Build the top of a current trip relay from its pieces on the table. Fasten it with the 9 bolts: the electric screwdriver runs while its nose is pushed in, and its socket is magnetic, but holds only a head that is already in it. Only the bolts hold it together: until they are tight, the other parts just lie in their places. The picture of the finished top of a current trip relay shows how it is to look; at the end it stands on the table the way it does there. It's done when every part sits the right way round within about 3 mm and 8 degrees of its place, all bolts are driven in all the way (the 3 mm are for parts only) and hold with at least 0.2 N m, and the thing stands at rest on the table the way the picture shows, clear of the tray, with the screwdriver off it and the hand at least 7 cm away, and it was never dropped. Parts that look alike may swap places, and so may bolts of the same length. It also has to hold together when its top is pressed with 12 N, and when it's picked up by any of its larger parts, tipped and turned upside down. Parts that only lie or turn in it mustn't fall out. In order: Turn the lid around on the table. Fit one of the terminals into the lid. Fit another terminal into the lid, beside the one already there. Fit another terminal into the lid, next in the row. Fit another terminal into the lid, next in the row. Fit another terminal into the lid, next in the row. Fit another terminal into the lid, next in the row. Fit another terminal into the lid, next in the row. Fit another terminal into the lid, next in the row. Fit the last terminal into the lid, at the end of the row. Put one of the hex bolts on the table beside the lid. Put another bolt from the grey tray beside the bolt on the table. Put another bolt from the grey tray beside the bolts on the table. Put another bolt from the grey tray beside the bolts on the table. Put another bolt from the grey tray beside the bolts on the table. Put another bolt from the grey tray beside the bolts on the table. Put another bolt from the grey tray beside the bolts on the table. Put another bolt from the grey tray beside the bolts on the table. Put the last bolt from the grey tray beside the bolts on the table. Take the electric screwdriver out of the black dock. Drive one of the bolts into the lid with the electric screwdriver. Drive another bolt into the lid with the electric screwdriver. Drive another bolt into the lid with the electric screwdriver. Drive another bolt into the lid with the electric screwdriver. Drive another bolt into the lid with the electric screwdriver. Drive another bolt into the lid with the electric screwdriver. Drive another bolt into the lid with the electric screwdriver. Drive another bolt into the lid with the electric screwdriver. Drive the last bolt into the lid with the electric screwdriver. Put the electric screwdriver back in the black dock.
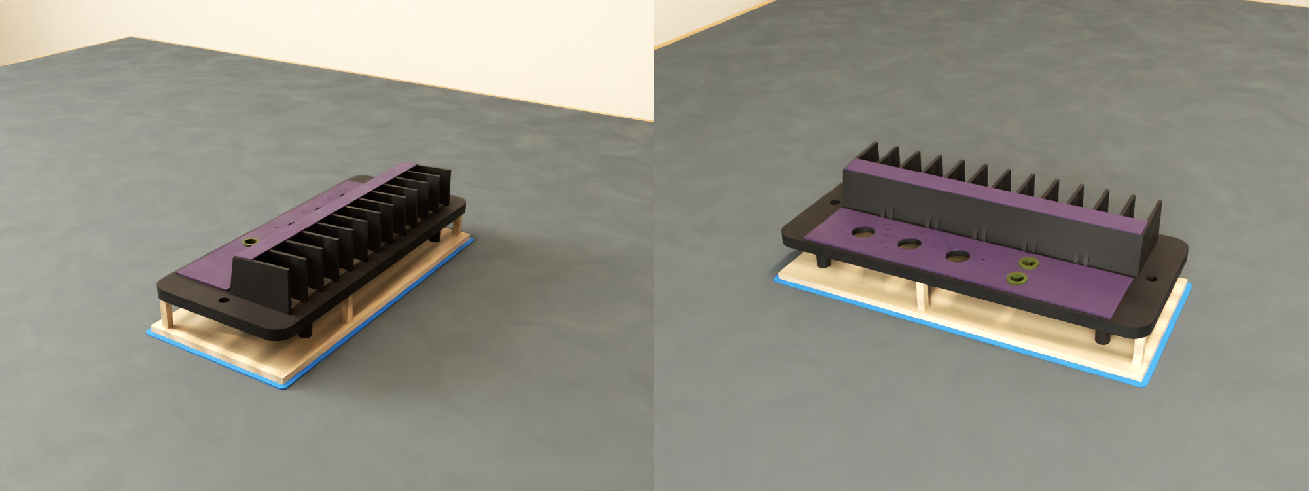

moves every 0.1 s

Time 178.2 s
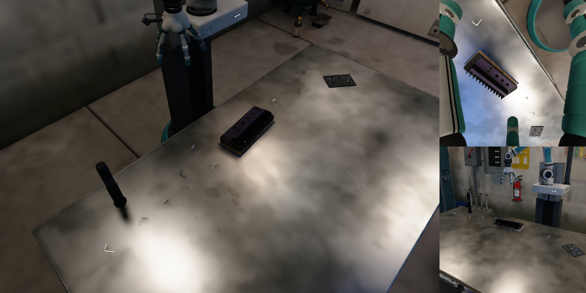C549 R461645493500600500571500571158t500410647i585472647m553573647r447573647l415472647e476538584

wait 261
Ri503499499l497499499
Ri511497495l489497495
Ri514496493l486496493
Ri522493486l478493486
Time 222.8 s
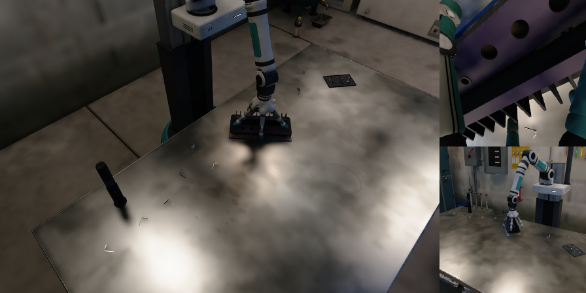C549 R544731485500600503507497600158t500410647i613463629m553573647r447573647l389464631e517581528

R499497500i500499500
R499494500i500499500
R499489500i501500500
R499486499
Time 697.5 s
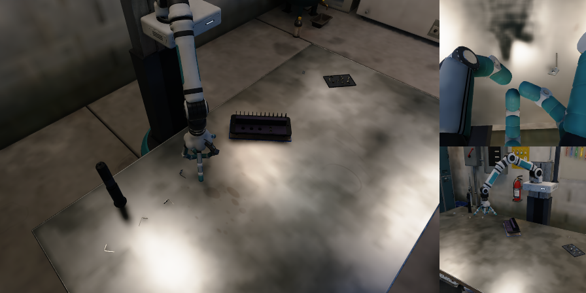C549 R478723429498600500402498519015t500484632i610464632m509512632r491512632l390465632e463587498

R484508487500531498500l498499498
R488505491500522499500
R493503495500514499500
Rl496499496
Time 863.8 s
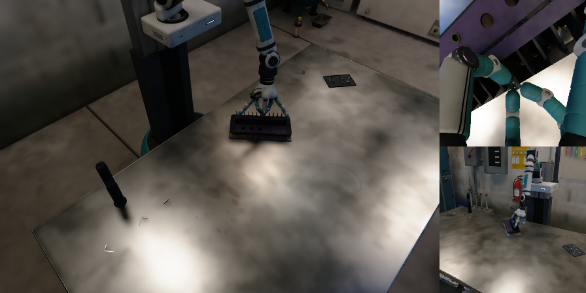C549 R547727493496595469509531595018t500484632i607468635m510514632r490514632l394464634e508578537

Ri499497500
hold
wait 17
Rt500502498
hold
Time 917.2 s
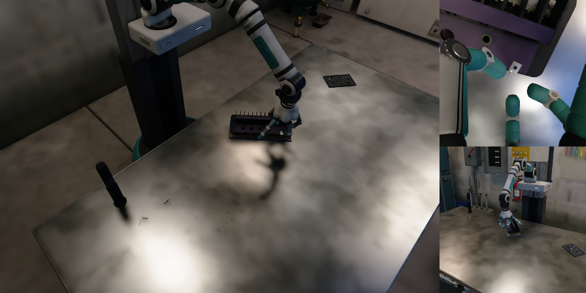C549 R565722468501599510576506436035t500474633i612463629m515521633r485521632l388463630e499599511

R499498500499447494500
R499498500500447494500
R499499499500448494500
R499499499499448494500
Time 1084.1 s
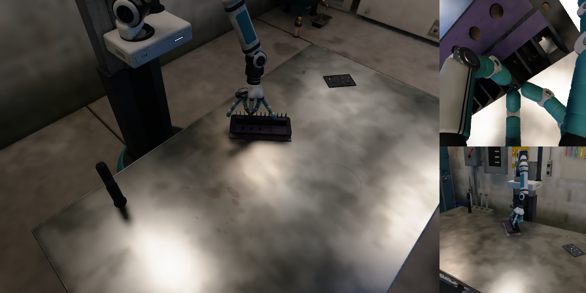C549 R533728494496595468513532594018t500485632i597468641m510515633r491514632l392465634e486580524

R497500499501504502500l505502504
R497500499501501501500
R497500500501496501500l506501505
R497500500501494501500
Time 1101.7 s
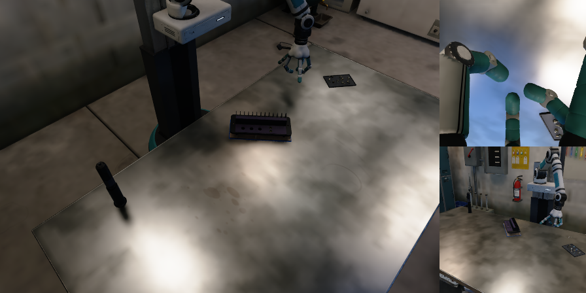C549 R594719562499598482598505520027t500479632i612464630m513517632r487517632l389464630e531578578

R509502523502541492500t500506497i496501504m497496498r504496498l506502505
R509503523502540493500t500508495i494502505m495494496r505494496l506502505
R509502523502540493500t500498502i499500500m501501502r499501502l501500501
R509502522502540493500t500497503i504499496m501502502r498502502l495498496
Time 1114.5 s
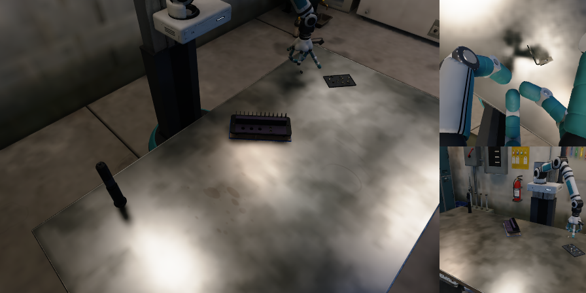C549 R608732603500600500423500436016t500484633i611464631m509513633r491513632l387463629e539594594

R503505486500505500500
R504510479501507500500
R504514477501508500500
R503516481500507500500
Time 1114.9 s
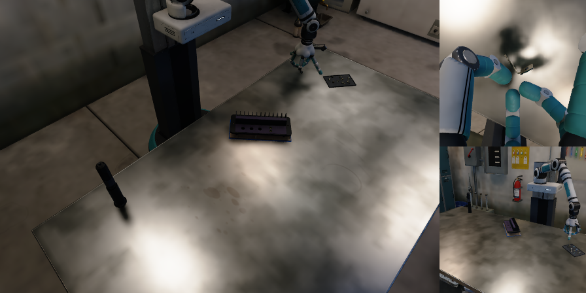C549 R610735596499600501418500443016t500484633i611464631m509513633r491513632l387463629e541598590

R502514489
R500509495500501499500
R499504499
hold
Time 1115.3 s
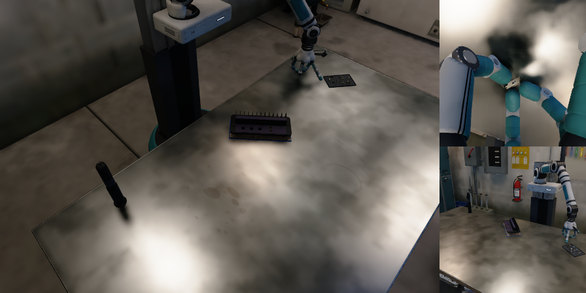C549 R611741592500600501415500447016t500484633i611464631m509513633r491513632l387463629e542602588

hold
Rt500501500m500499500
Rt500504500m498496500r502497501
Rt500505500m497496500
Rt500505500m497496500r503496500
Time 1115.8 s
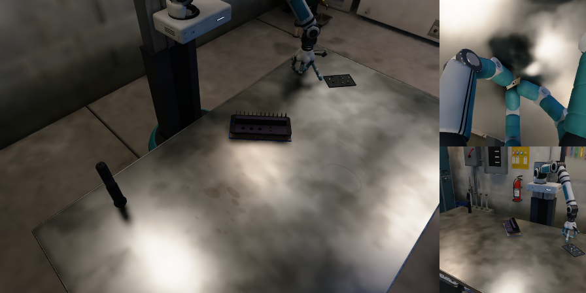C549 R611741592500600501415500447009t500488633i611464631m507510633r492511633l387463629e542602588

Rt500505500m497496500r503495500
Rt500505500m497496500r504495500
Rt500505500m496495500r504495499
Rt500501499m496496500r504496500
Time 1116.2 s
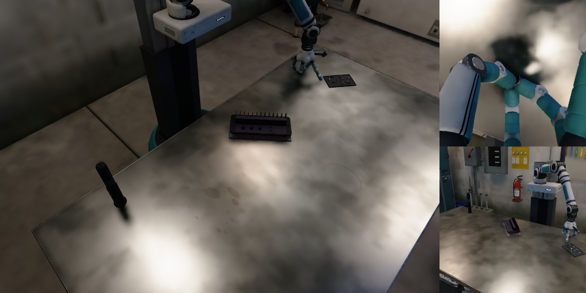C549 R611741592500600501415500447002t500492633i611464631m506507634r493507635l387463629e542602588

Rt500502498i501500499m497498497r503498497l501501501
Rt500504496i498501502m497497495r504497495l504502504
Ri494502505l507502506
R499499499t500505497i492502506m495496496r504496496l506502505
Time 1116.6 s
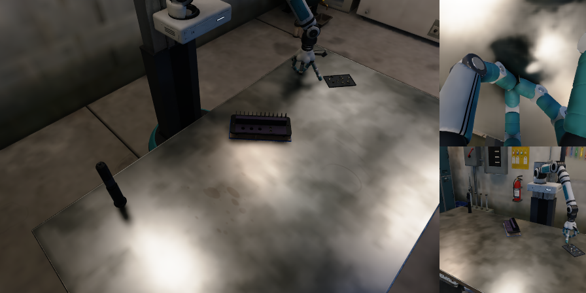C549 R611741592500600501415500447001t500493632i608465634m506506633r494507634l391465633e542602588

Ri493502506r504495496l506502505
R498498499i494502505l506502505
R498497499i494502504m495496496l506502505
R498495500l506502504
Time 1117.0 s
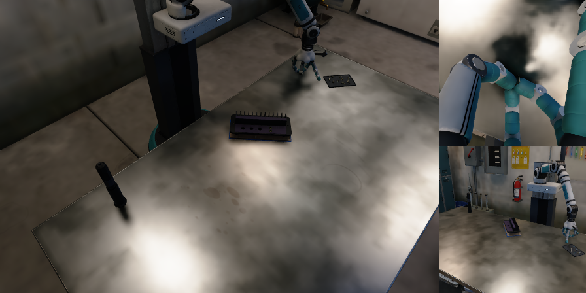C549 R611740592500600500415500447001t500493633i603466638m506506634r494507634l397466638e542602588

R497493500i497501502l503501502
R497491500
R499490500l503501502
R500491500
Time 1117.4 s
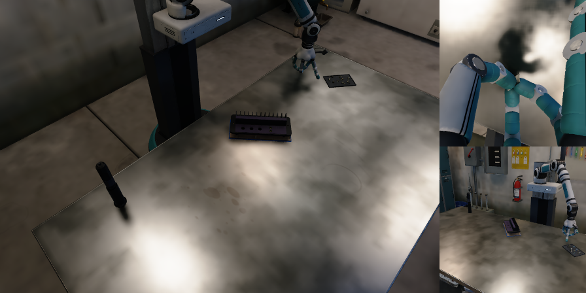C549 R611737592500600501415500447001t500493633i596468642m506506634r494507634l401468641e541599588

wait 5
Rm495496495
hold
R498498499r504496496
R495494496500497500500t500504498i504499497m496497496l500500499
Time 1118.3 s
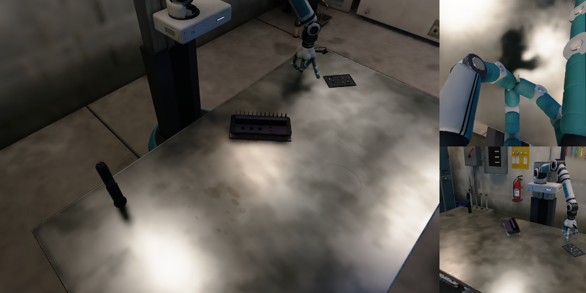C549 R610736591500600501415500447001t500493633i596468642m506506634r494507634l403469642e541599588

R491488491500492500500t500503498i505499496l499500499
R486481485500487500500i506498496r503497497
R482476479500482500500i507498495l500500499
R478472473500477501500i507498495m498497497l499500499
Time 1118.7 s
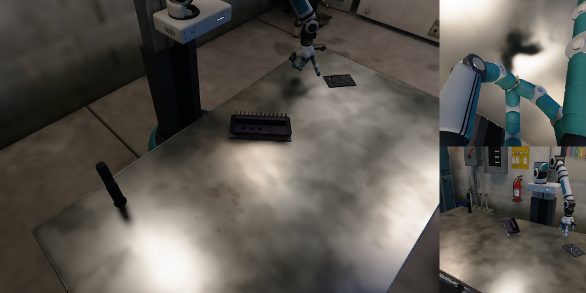C549 R606730585500600501426500432000t500493633i599468640m505506633r495507634l403469641e538590584

R475470469501475501500i505498496l498499499
R473473465501474501500i505498496r501497498l497499498
R471479462501474501500l498499499
R471488461501474500500l498499499
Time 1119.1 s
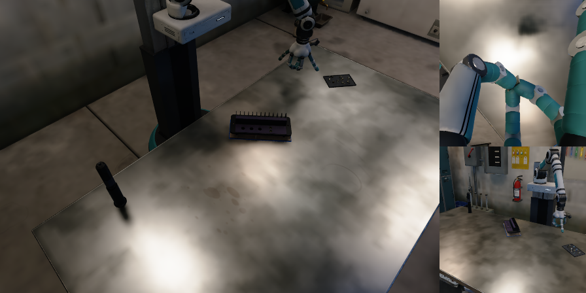C549 R596720573499600501453501412000t500493633i602467639m505506633r495507634l401468640e531578576

R470494460501474500500m499497498
R468497459501474500500i503499497l499500499
R467497459501474500500l499500499
R467498460501474500500
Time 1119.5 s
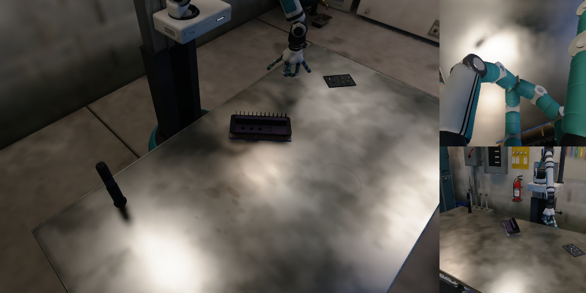C549 R582718553498600503494503400000t500493633i602467638m505506633r495507634l400467639e525572566

R467498460500474500500i504499497
R466498459500474499500r500497498
R466499458501474499500
R467500457501474499500
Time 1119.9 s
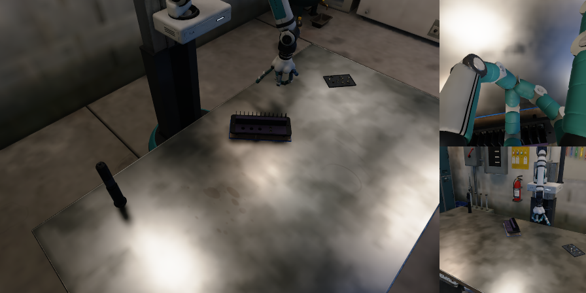C549 R569717535498600504532504405000t500493633i604466637m505506633r495507634l399467638e519569556

R468500458501474499500
R467499459501474499500
R466499460501474499500
R465500461501474499500
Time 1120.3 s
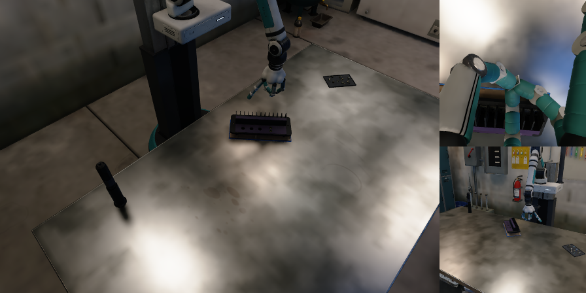C549 R557717520498600506561505421000t500493633i605466636m505506633r495507634l399467638e512569545

R466500461501474499500
R467500461501474498500
R468499460501474498500
R467500459500475498500
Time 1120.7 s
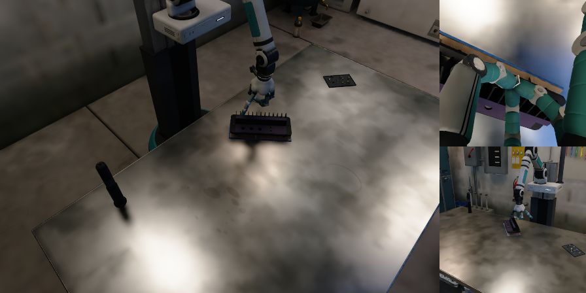C549 R544718503499600507586505450000t500493633i605466636m505506633r495507634l399467638e504569535

R467502458500475498500
R466504459501474498500
R467505460501474497500
R469507463500476497500
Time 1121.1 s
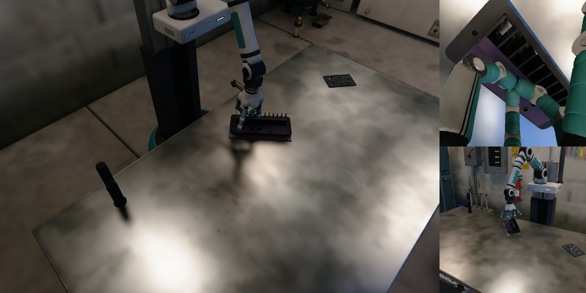C549 R529719482500600509599501490000t500493633i605466636m505506633r495507634l399467638e496573525

R474508468499480498500t500503497
R481507478500486499500
R489504487500491499500
R495501494
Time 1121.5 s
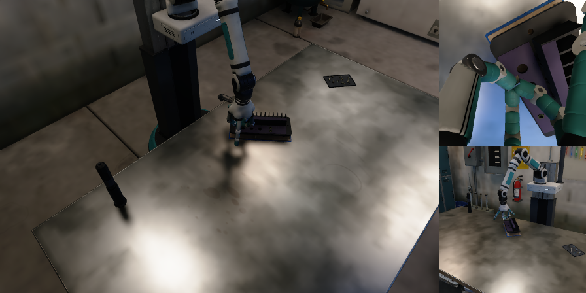C549 R521723472501600510599498513000t500492633i605466636m505506633r494507634l399467638e492578519

R498499499499499500500
hold
hold
hold
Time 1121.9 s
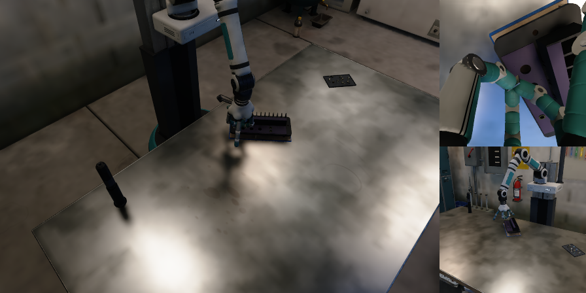C549 R520723471500600509599498514000t500492633i605466636m505506633r494507634l399467638e492578518

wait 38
R500500500
R501503500500501500500
R501507501500502500500
R502512501500504500500
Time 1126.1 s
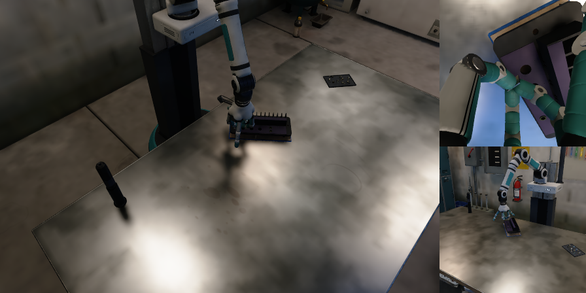C549 R521724471500600509599498512000t500492633i605466636m505506633r494507634l399467638e492579518

R502515500500506501500
R502515499500505501500
R501513499500503500500
R500508500
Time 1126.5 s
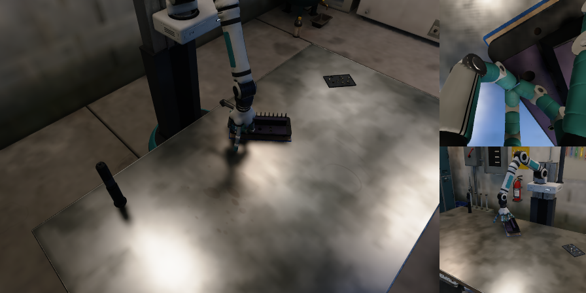C549 R522730471500600509600500506000t500492633i605466636m505506633r494507634l399467638e494584515

R499504501
hold
hold
Rr501498499
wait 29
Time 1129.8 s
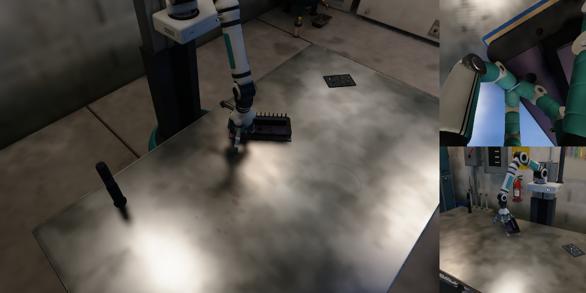C549 R522732471500600509600499505000t500492632i605466636m505506633r495506633l399467638e494585515

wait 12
Rt500503498m500498499
Rt500501500i501500500m500499500r500499500
R499501501t500499500m500501500r500501500
Rr499501500
Rt500499499i500499500m501501500
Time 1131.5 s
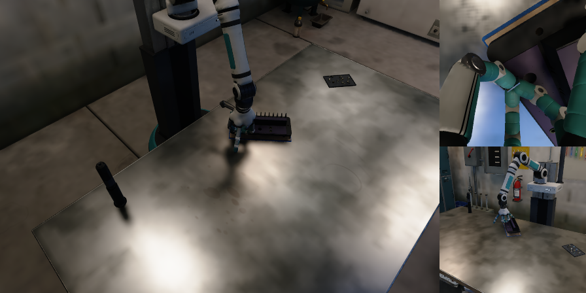C549 R522732471500600509600499505001t500491633i605466636m505506632r494507633l399467638e494585515

Rt500499499i498500501m501502500r499502500
Rt500496500i499500501m503504501r497504501
Rt500496500r496505501
Rt500496500i501500499
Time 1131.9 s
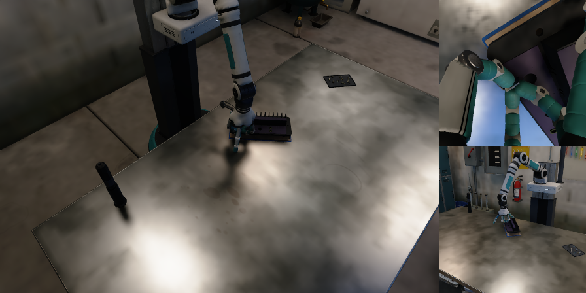C549 R522732471500600509600499505005t500489632i604466637m506508632r494508632l399467638e494585515

Rr497504502
Rt500496501i502500499m502502501r497505502l498499499
Rt500494501i505498496m504505500r495507501l493498495
Ri506498495m504506500r495508501l492497494
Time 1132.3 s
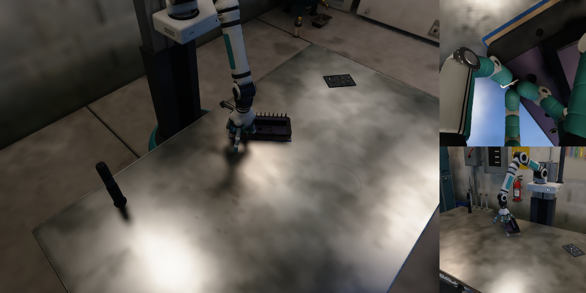C549 R522732471500600509600499505014t500484632i606465635m509511633r490512632l396466637e494585515

Ri505498495l492498494
R499500500t500498501i504499497r498504501l495498495
Rt500494501m502504500r497506501l497499497
Rt500493501r497505501l497499497
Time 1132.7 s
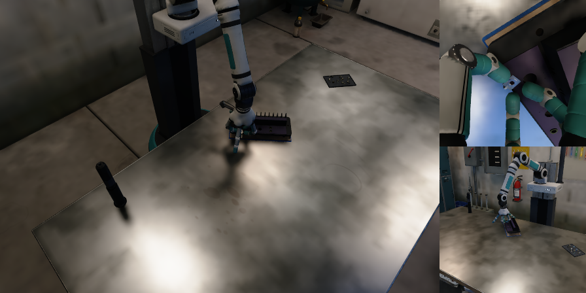C549 R522732471500600509600499505025t500481632i610464631m512516633r487518632l391465633e494585515

Rm501502500
Rt500495500m501502500r499501500
Rt500494501i501500499m502503500r499500500
R500499501t500494501l497499497
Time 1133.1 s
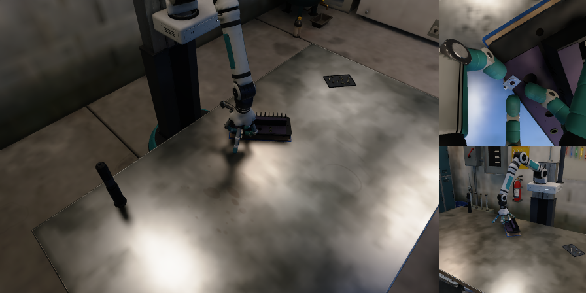C549 R522732471500600509600499505033t500475632i612464630m513518633r485521633l389464631e494585515

R500497501
R499495500r500499500
R499490500t500502500
R499485501501499500500t500504500
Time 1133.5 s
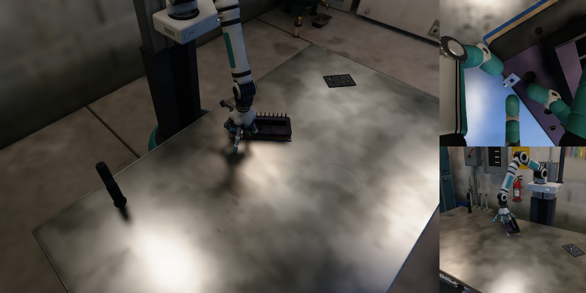C549 R522730471500600509600499505038t500470633i613464629m515521633r485521633l388464630e494583516

R499482501501494499500
R499483501500485498500
R499488500500469497500
R499493500501455495500
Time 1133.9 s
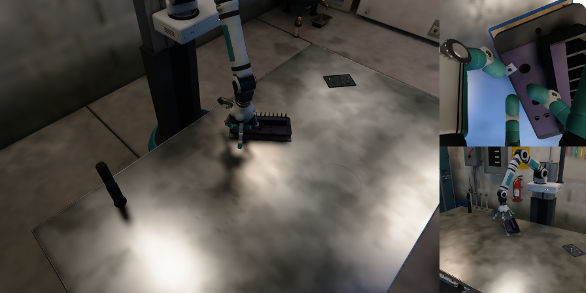C549 R522723471500600510596497529035t500474633i613464629m515521633r485520633l388464630e492579518

R500496500502450494500
R500498500501451495500
R499499501501458496500
R499499501501465496500
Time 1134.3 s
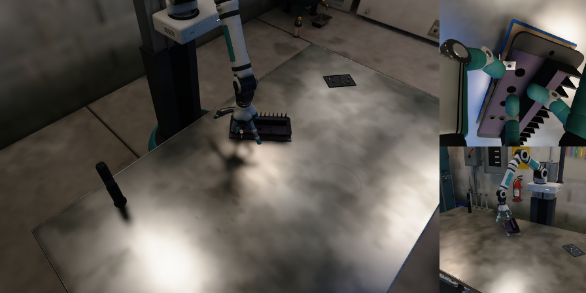C549 R522723471500599513554489583035t500474633i613464629m515521633r485520633l388464630e492579518

R499499500501469496500
R500499500500471496500
R500501500500473497500
R500504500500476497500
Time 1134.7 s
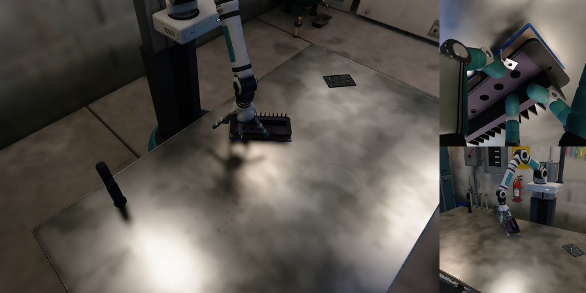C549 R522723471499599514513487598035t500474633i613464629m515521633r485520633l388464630e493580517

R500506500500486498500
R500505500
R500503500500500500500
hold
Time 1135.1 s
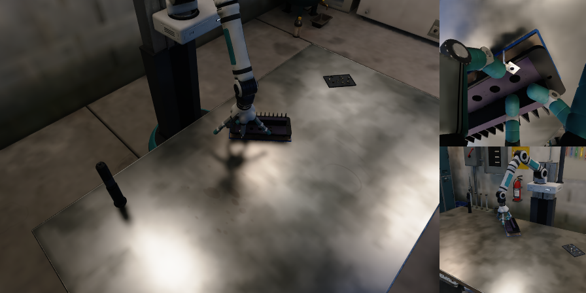C549 R522725471499599514501486599035t500474633i613464629m515521633r485520633l388464630e493582516

R499499500500500500500
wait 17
R500499501t500502500m499499500r502499500l499500499
R502500502503501500500t500502499m499499499r501499499
R504501502505502500500t500505496i496501503m497496497r503496497l501500501
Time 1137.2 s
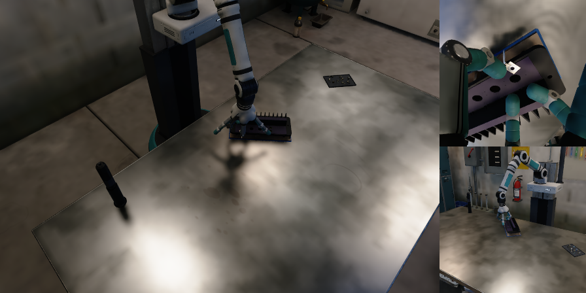C549 R523725471499599515501485599033t500475633i613464629m515520632r486520633l389464631e493582516

R506503503508503499500t500510493i494502505m494492494r506492494l503501502
R507504504510504499500t500514490i494502505m492488491r509488491l505501504
R506505504508504499500t500511493i494502505m493490493l507502505
R504506503505503500500t500506498i494502505m496494497r504494497l506502505
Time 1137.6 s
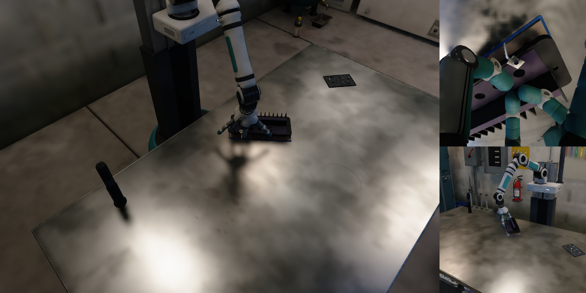C549 R525727472501597526506474596012t500486625i607465633m509512626r492511626l393465634e494588513

R501507502t500490509i506498495m505507508r495508508l494498494
R499507502499500500500
R498506501497500500500
R498504501497500500500r497504502
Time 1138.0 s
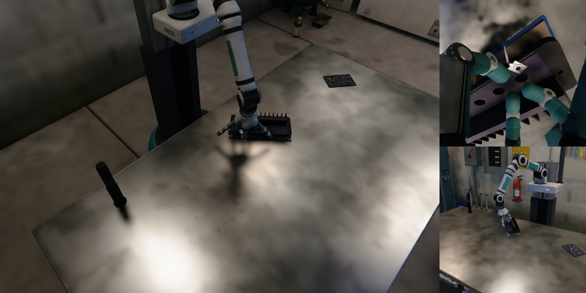C549 R526730473501596527507473596024t500479632i611464630m512516632r489516632l389464630e495590512

R498502501497500500500l499500499
R497500501497500500500m500501500
R496499501497500500500l500500501
R496499501497500500500
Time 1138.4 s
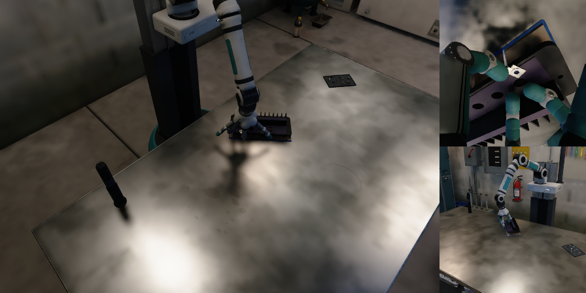C549 R525731473501597524507476597027t500478632i612464629m513517633r487517632l388464629e495589513

R496499501497500500500l499500500
R495499502498500500500
R496499502498500500500
R497497501497500501500
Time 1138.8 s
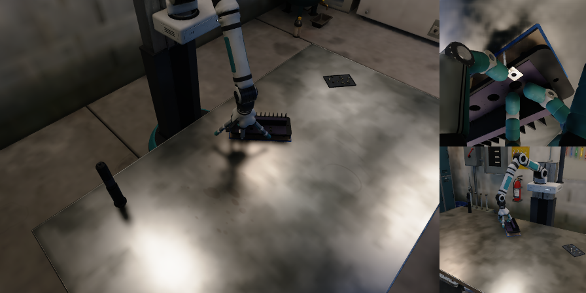C549 R523731473501598520507480598027t500478633i612464629m512517633r487517632l387463629e494587514

R499495501497500501500
R500492501497500500500t500498500m502502500r499502500
R499490499497500500500t500496500m503503500r498503500
R498488497
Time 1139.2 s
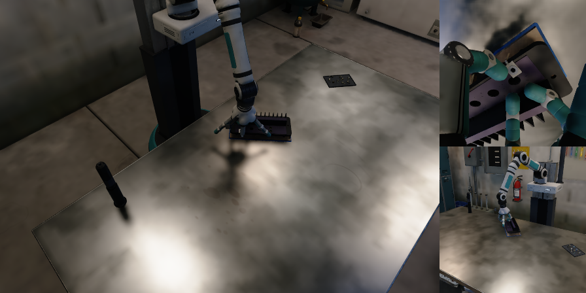C549 R523728473500599515508485599030t500477633i612464629m514519632r487519632l387463629e494584516

R498489495498500500500t500498500
R498492494
R498495496
hold
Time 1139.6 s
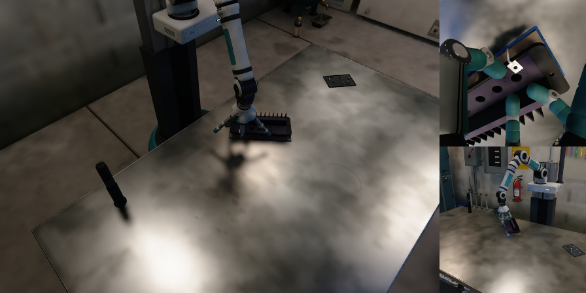C549 R523725471500599514508486599034t500474633i612464629m515520633r485520633l387463629e493582516

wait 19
Rt500501500m499500500r500499500
R499501500500499500500
R498505500500497500500t500504498i498500502m498498498r502498498l502500501
R496509500500496500500t500506496i494502505m497495497r504496497l505501504
